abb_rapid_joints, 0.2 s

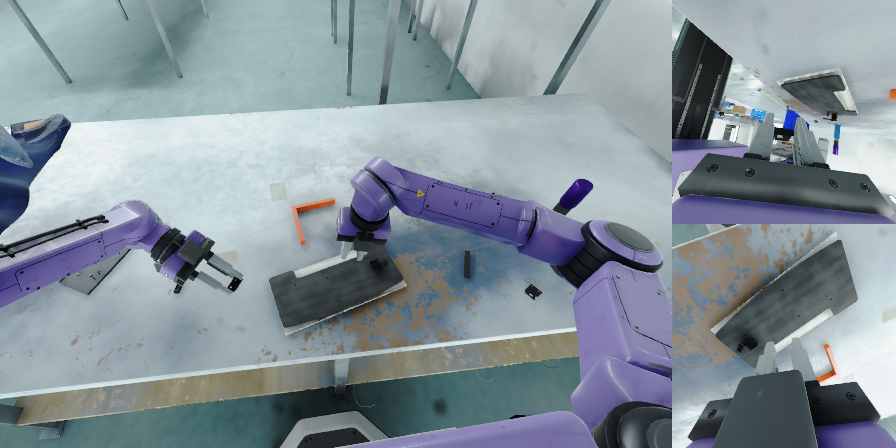R joints 71 42 104 111 45 104 42, 467 -92 134, 6 16 -99, 14 98 16, 23. L joints 91 56 65 92 -5 -85 -81, 434 167 119, -40 -72 -56, 88 -48 -2, 29. Torso joints 725. Base. Camera 125 -10 675, 61 -8 -78, -14 -99 0
T_ROB_R: MoveAbsJ [71.3,42.1,103.9,110.8,45.3,104.3,42.1], vmax, fine, tool0;
T_ROB_R: g_MoveTo 23.3;
T_ROB_L: MoveAbsJ [91.2,56.4,65.1,92.1,-5.2,-85.3,-81.4], vmax, fine, tool0;
T_ROB_L: g_MoveTo 28.9;
Set_torso [725.3];
Set_base [0.0,0.0,0.0];

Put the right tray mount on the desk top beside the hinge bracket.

T_ROB_R: MoveAbsJ [71.7,40.3,102.9,111.3,47.2,101.3,24.2], vmax, fine, tool0;
T_ROB_L: MoveAbsJ [83.5,49.8,70.7,87.3,1.0,-85.5,-84.0], vmax, fine, tool0;
T_ROB_L: g_MoveTo 0.0;
Set_torso [733.9];
Set_base [0.1,0.0,0.0];
